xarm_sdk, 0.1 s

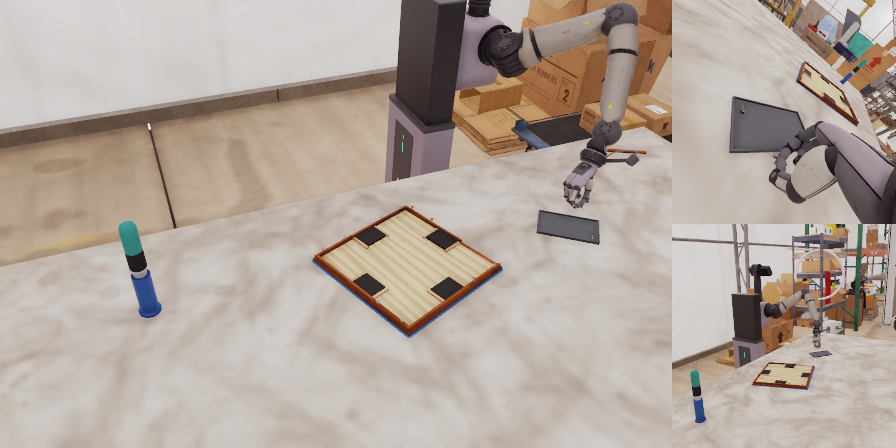R 63 -564 21, 3 -22 -97, -99 -15 0, 0, tips 15 34 90, 16 45 91, 6 37 55, -9 35 49. Base. Camera -943 -1497 914, 27 74 -61, 94 -35 0
arm.set_servo_cartesian([63.3, -564.0, 20.6, 180.0, -12.9, -81.2])
arm.set_gripper_position(0)
arm.move_thumb(15.1, 34.0, 89.9)
arm.move_index(15.8, 45.0, 91.2)
arm.move_middle(5.7, 37.1, 55.0)
arm.move_ring(-8.5, 35.2, 49.1)
base.move(0.0, 0.0, 0.0)

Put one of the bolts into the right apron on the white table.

arm.set_servo_cartesian([103.9, -552.3, 19.7, 180.3, -12.4, -65.7])
arm.move_thumb(15.3, 36.1, 88.7)
arm.move_index(16.2, 43.0, 90.0)
arm.move_middle(5.7, 37.3, 55.9)
arm.move_ring(-8.6, 35.0, 49.4)
base.move(-0.1, 0.0, 0.0)
